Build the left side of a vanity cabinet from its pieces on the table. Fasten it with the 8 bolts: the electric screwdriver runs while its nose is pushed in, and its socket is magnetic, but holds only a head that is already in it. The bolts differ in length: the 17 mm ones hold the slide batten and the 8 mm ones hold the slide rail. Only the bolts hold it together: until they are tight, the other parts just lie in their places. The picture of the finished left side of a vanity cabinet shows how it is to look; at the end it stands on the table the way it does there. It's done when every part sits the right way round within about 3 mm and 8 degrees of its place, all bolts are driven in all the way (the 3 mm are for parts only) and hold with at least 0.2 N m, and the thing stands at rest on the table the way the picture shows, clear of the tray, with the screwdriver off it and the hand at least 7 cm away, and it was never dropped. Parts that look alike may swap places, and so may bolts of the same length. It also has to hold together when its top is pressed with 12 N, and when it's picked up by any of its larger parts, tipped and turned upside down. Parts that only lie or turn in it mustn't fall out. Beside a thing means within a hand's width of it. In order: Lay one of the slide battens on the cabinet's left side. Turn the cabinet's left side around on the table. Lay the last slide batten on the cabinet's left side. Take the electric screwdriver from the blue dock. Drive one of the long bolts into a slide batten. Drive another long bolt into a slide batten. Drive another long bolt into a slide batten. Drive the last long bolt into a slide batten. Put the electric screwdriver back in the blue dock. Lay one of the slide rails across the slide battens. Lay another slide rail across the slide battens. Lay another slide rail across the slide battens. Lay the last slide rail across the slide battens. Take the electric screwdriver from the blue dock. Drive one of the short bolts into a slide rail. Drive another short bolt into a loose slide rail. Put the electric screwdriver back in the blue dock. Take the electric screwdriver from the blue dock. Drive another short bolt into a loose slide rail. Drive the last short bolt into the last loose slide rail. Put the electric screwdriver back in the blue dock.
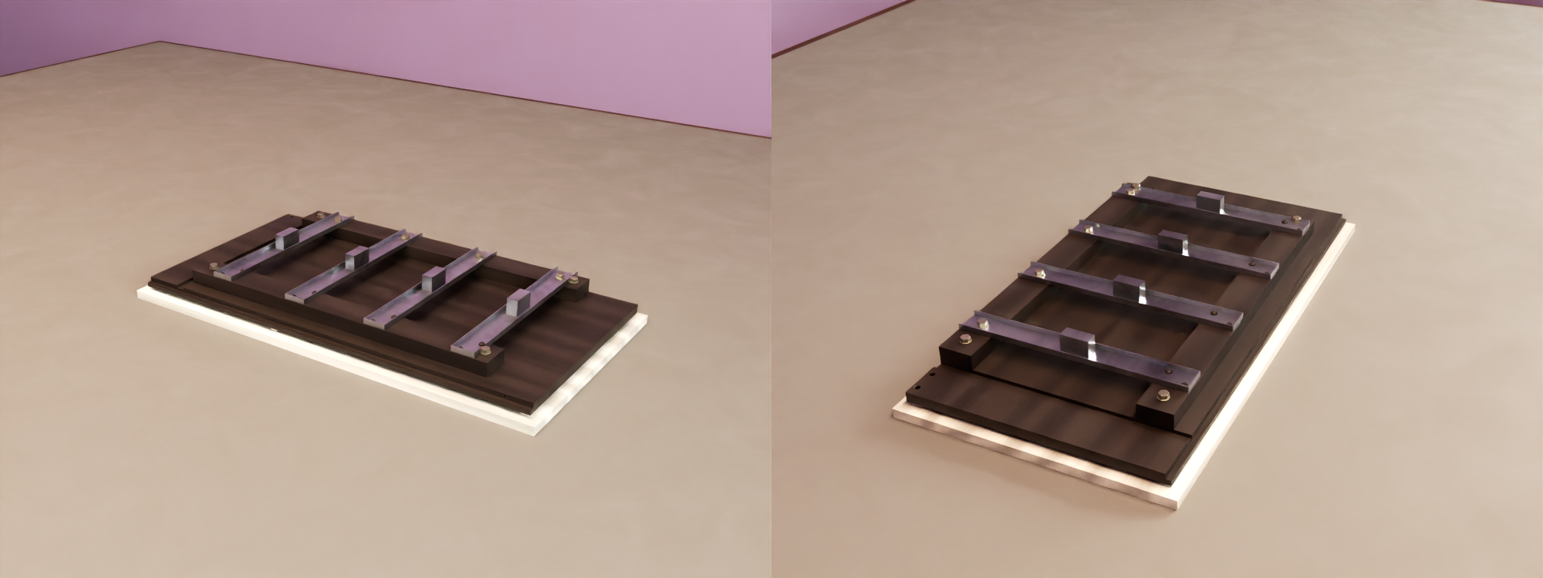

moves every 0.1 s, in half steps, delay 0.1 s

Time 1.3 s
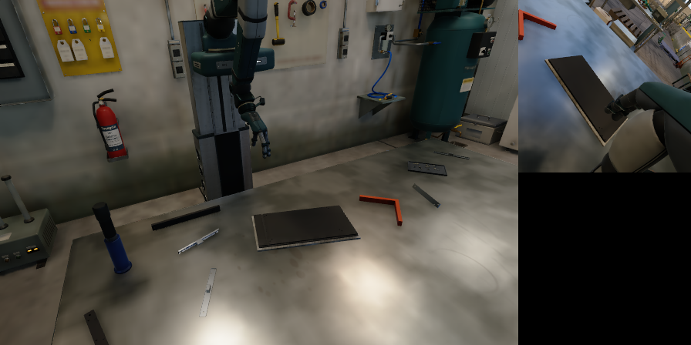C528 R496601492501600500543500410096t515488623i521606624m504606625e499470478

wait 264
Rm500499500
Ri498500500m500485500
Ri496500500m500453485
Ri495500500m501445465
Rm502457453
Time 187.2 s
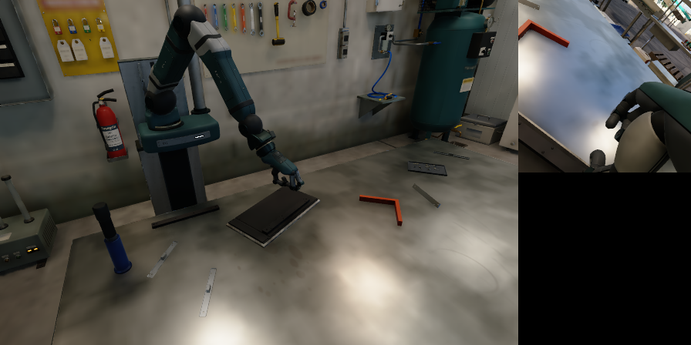C528 R517614446507600505575498434020t517523606i517571607m506544574e445491492

R414478501497502506500
R405494507497504506500
R405498509497504506500
R408496509497504506500
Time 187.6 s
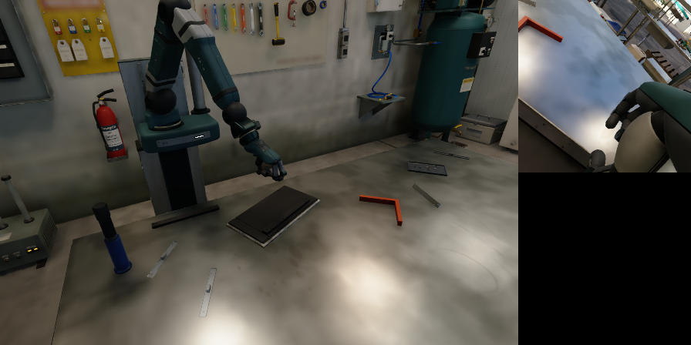C528 R500610447504600502573499432020t517523606i517571607m506544574e435484495

R422496507497502506500
R440500506497502506500
R465502503
R484502501
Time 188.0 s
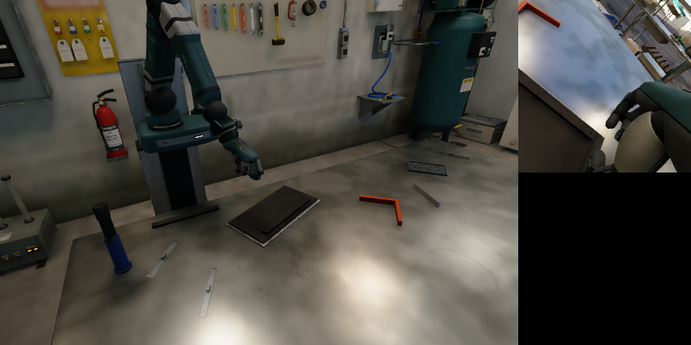C528 R485609449501600500572499431020t517523606i517571607m506544574e429481497

hold
hold
hold
hold
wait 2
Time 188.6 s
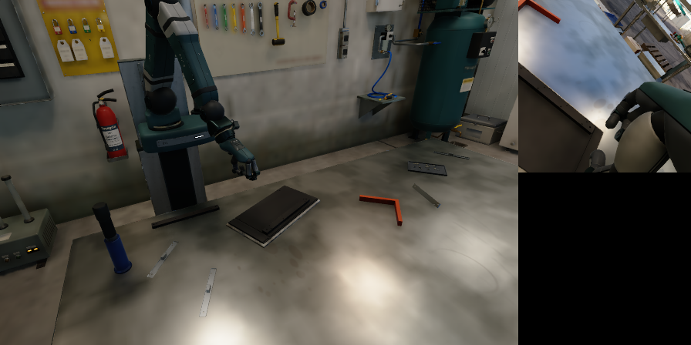C528 R484609449500600500572500431020t517523606i517571607m506544574e428481497

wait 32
R500490500
R500468500
R499442499
R497418497
R491408487500504500500
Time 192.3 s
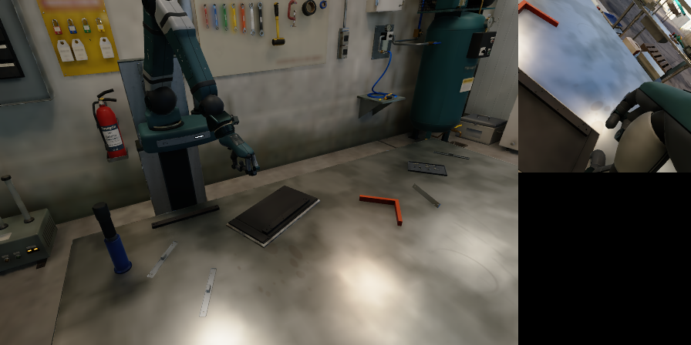C528 R484599449500600500572500430020t517523606i517571607m506544574e421477504

R473412468500512500500
R454430450501518501500
R437452436501522501500
R428472425500526500500
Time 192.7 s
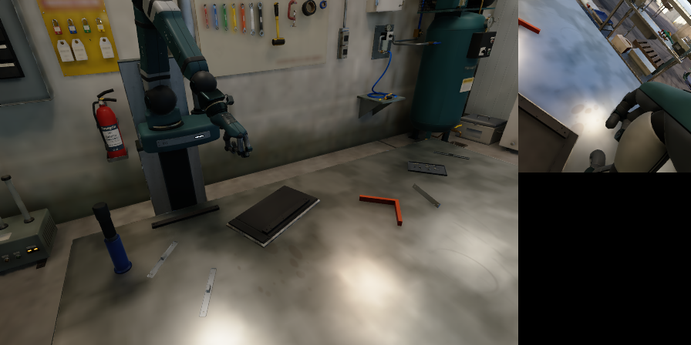C528 R477584442500600500565500424020t517523606i517571607m506544574e411474512

R421488424500528500500
R412496426499528501500
R405500430499528501500
R400502434499528501500
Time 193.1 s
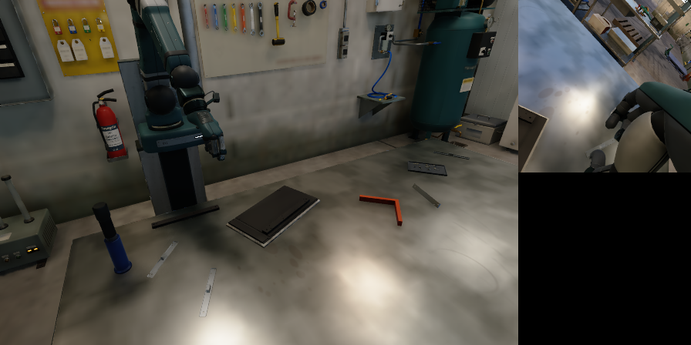C528 R461582428501600500549500413020t517523606i517571607m506544574e409474510

R398502437500528503500
R396500441500526503500
R394500448499526501500
R394500457499528501500
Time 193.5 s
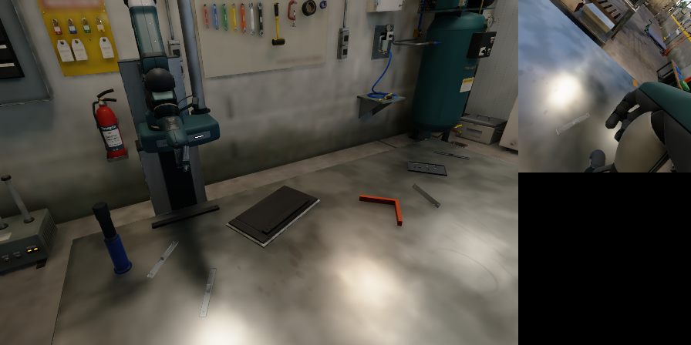C528 R442581416500600501531500405020t517523606i517571607m506544574e407474507

R392500461500528500500
R389500464499528501500
R386500472499526501500
R382498479500526503500
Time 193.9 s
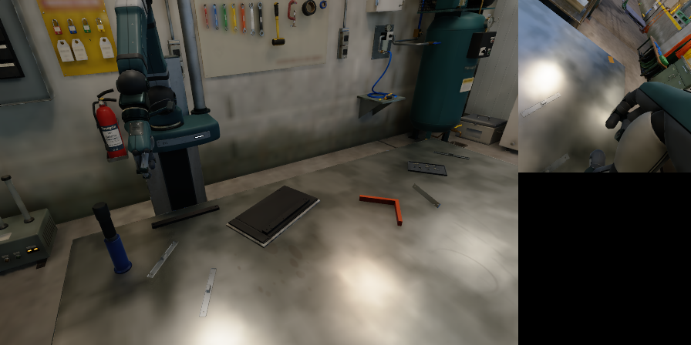C528 R418581408501600500510500400020t517523606i517571607m506544574e404474505

R382496485500526503500
R382498487499528501500
R381500493499528501500
R381500499501526501500
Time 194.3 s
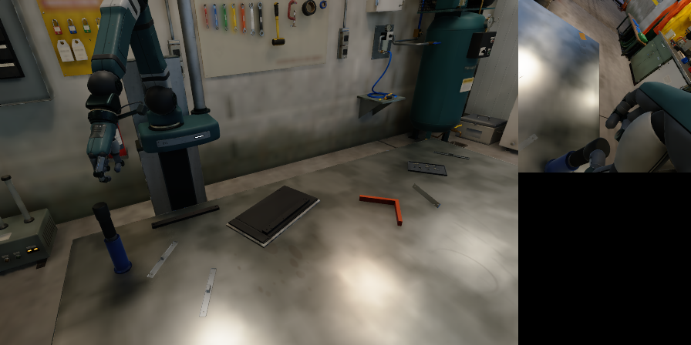C528 R396580406501600500490500400020t517523606i517571607m506544574e400474505

R384498504501526501500
R385496509499526501500
R389498513499524501500
R400500516501522501500
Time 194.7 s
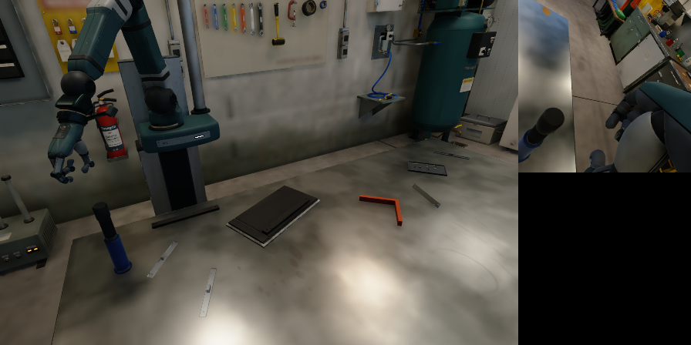C528 R374579407500600500472500404020t517523606i517571607m506544574e397474504

R422500516501518501500
R446498512499512501500
R470500506
hold
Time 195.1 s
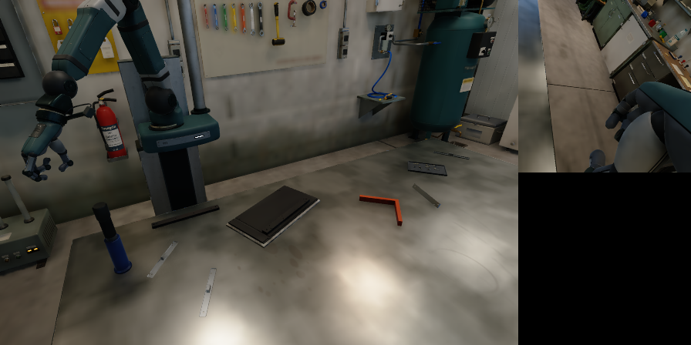C528 R362579409500600500464500407020t517523606i517571607m506544574e395475504

hold
R497500503
hold
B500500501
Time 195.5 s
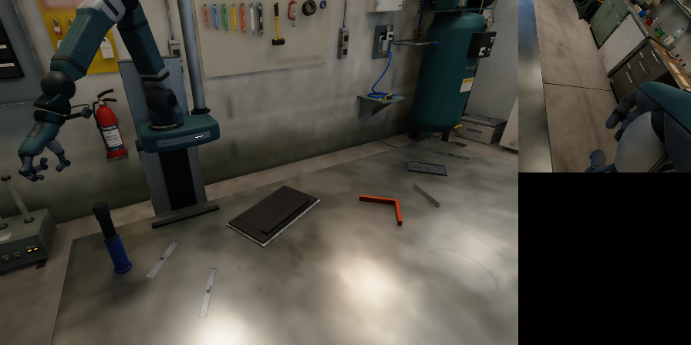C528 R362579409500600500464500407020t517523606i517571607m506544574e395475504

R504500499 B500500506
R513500496501498499500 B500500513
R521500494501494499500 B500500521
R527500494500494500500 B500500528
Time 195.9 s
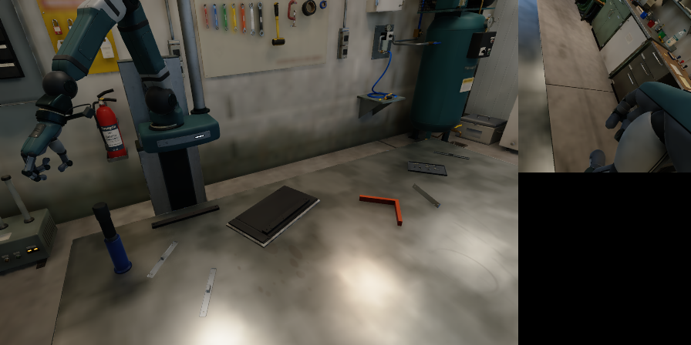C528 R368579408500600500468500405020t517523606i517571607m506544574e396475504

R530500494500492500500 B500500535
R531500495500492500500 B500500541
R530500497500494500500 B500500548
R530500497499494499500 B500500554
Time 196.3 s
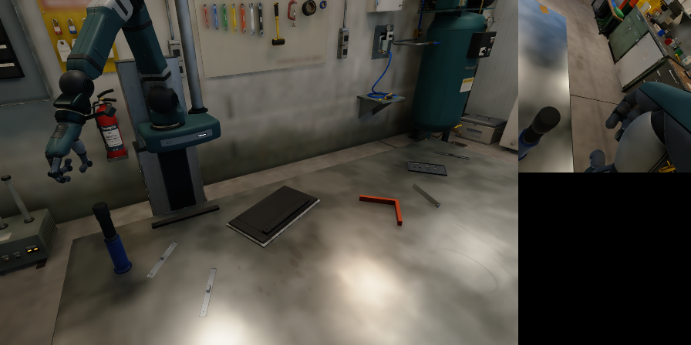C528 R386579405500600500482500402020t517523606i517571607m506544574e401475504

R530498500500494500500 B500500560
R528498501500494500500 B500500565
R527500502500494500500 B500500570
R523500504500496500500 B500500574
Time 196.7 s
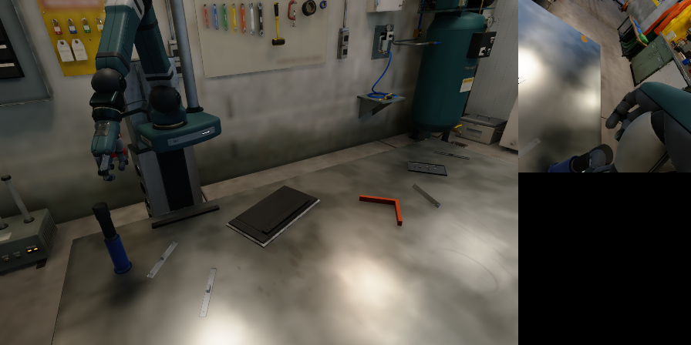C528 R415579406500600500504500400020t517523606i517571607m506544574e408474507

R521500505500496500500 B500500577
R518500505500496500500 B500500581
R515500505500496500500 B500500583
R514500506 B500500586
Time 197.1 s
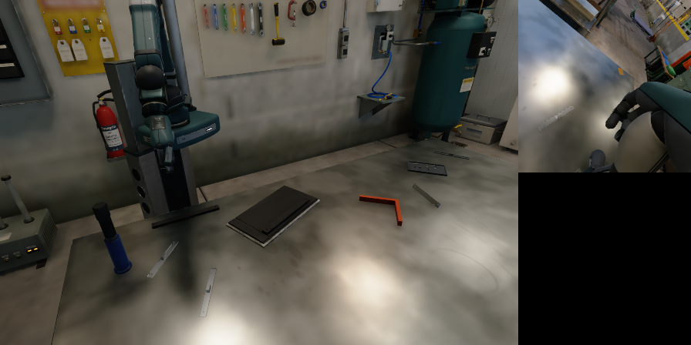C528 R448579416500600500530500405020t517523606i517571607m506544574e415474511

R511500506500498500500 B500500587
R510500505500498500500 B500500588
R506500503 B500500588
R503500503 B500500587
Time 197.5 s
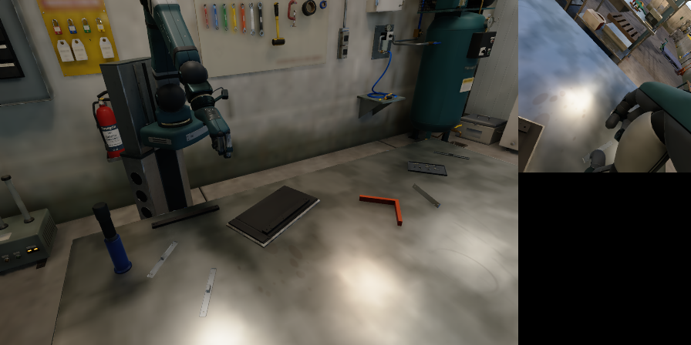C528 R478579434500600500555500416020t517523606i517571607m506544574e421474516

B500500586
R499500499 B500500585
R497500497 B500500583
R495500494500502500500 B500500579
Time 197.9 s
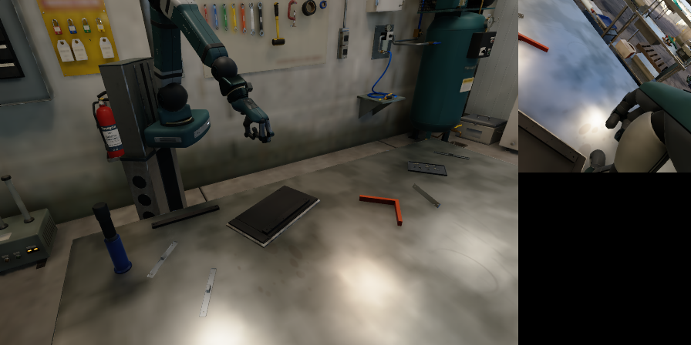C528 R501579458500600500574500432020t517523606i517571607m506544574e425474523

R495500491 B500500575
R493500487500504500500 B500500571
R492500486500504500500 B500500568
R492500486500504500500 B500500562
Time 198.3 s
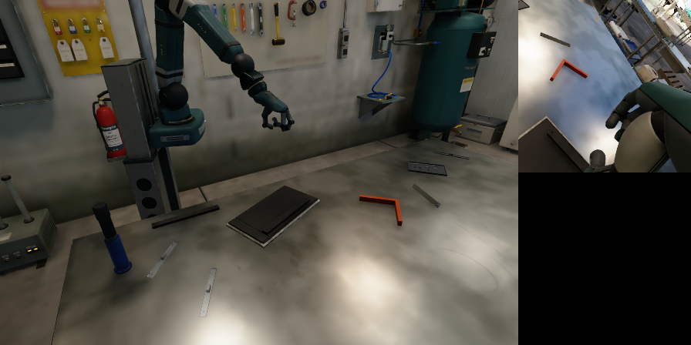C528 R516579483500600501586500450020t517523606i517571607m506544574e427474529

R491500481500504500500 B500500556
R492500477500506500500 B500500550
R491500476500506500500 B500500544
R491500476500506500500 B500500537
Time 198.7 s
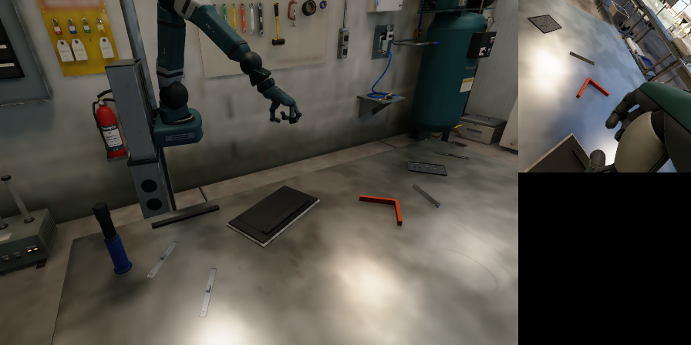C528 R521579496500600501591500459020t517523606i517571607m506544574e428474533

R491500473500506500500 B500500531
R493500471500506500500 B500500523
R491500470500506500500 B500500516
R491498467499506499500 B500500509
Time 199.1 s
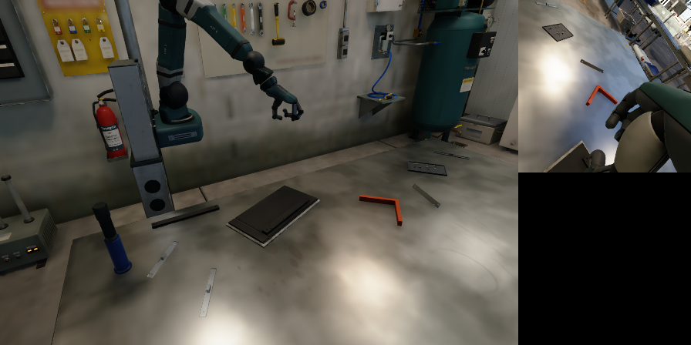C528 R522579501500600500593501462020t517523606i517571607m506544574e428475534

R490498469499506499500 B502500503
R491500473500506500500 B506500500
R495502480500506500500 B513500499
R498502486 B521500499
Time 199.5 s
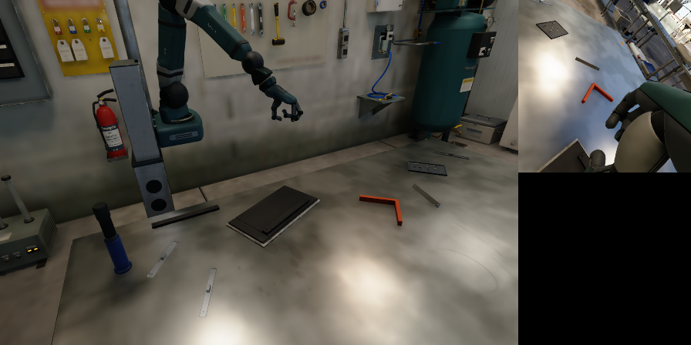C528 R522579497500600500591500459020t517523606i517571607m506544574e430475535

B529500500
R501500499 B536500500
B542500500
B548500500
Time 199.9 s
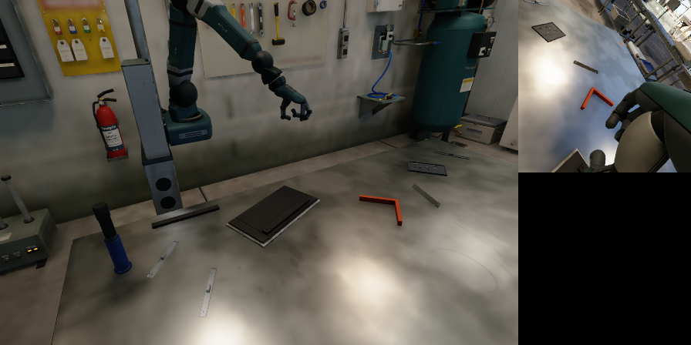C528 R536579502500600500591500458020t517523606i517571607m506544574e443475540

B553500500
B559500500
B563500500
B567500501
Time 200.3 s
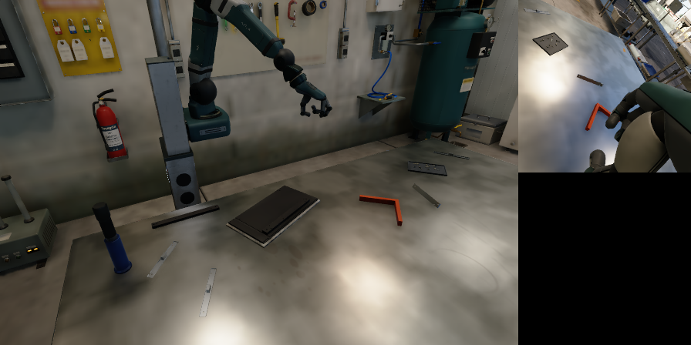C528 R558579511500600500591500458020t517523606i517571607m506544574e465475549

R501500501 B570500501
B572500501
R500500500 B575500500
B576500500
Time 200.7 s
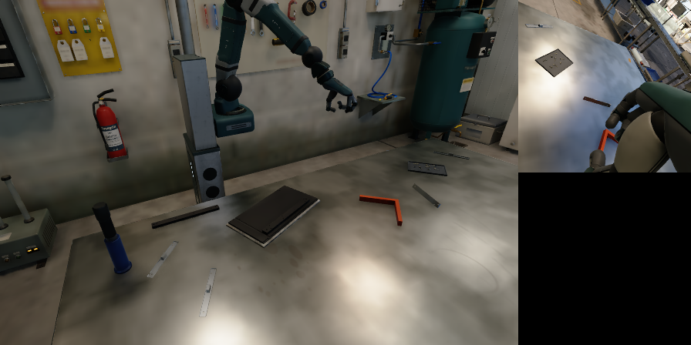C528 R582579521500600500591500459020t517523606i517571607m506544574e493475560

B575500500
B575500501
B573500501
B571500500
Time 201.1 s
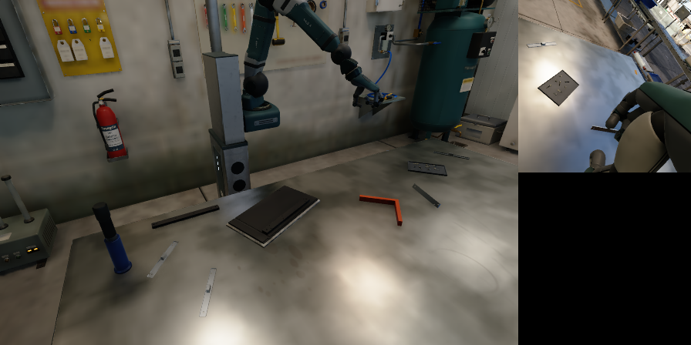C528 R612579533500600500591500459020t517523606i517571607m506544574e522475572

B569500500
B565500500
B562500501
B557500500
